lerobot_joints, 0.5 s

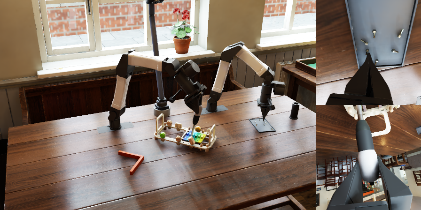R joints 46 14 79 43 90 0, 390 37 201, 48 50 -72, -72 69 0, 34. L joints -48 11 116 54 90 104, 300 502 21, 0 -1 -100, -47 -88 1, 0. Camera 1708 -642 952, -84 30 -44, 34 94 -1
{"right_j1.pos": 45.6, "right_j2.pos": 14.4, "right_j3.pos": 78.5, "right_j4.pos": 43.1, "right_j5.pos": 89.8, "right_j6.pos": -0.4, "right_grip.pos": 45, "left_j1.pos": -48.1, "left_j2.pos": 11.1, "left_j3.pos": 115.8, "left_j4.pos": 53.7, "left_j5.pos": 89.7, "left_j6.pos": 103.7, "left_grip.pos": 0}

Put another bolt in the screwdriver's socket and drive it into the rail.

{"right_j1.pos": 45.6, "right_j2.pos": 14.4, "right_j3.pos": 78.5, "right_j4.pos": 43.1, "right_j5.pos": 89.8, "right_j6.pos": -0.4, "right_grip.pos": 32, "left_j1.pos": -47.8, "left_j2.pos": 10.3, "left_j3.pos": 114.1, "left_j4.pos": 56.1, "left_j5.pos": 89.7, "left_j6.pos": 104.0, "left_grip.pos": 20}
